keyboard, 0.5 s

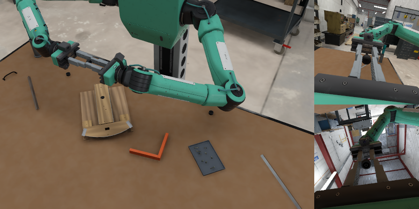R -265 693 875, 88 0 -47, 47 0 88, 33. L -244 691 862, -88 0 47, 47 0 88, 21. Base. Camera 1034, 0 73 69, 100 0 0

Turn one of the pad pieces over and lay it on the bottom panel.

R> a21 w5 L> x5
